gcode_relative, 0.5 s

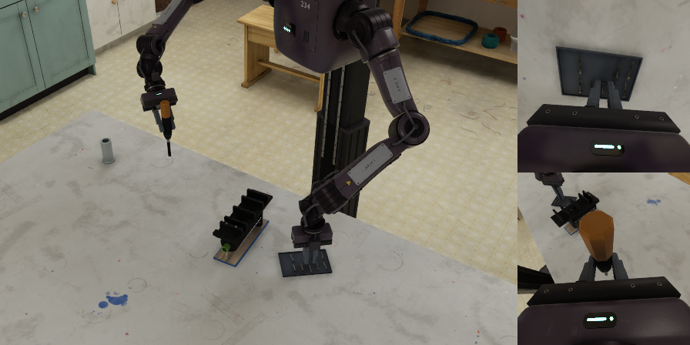R 486 -220 239, 19 74 -65, 97 -25 0, 28. L 372 362 28, 0 0 -100, -87 49 0, 12. Base. Camera 1302 1258 1332, -50 -62 -61, -78 62 1

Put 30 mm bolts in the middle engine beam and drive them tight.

T1 G91 G1 X-0.2 Y-0.4 Z0.0 A0.0 B0.0 C0.0 S0.4
T2 G91 G1 X-0.6 Y-2.0 Z-10.8
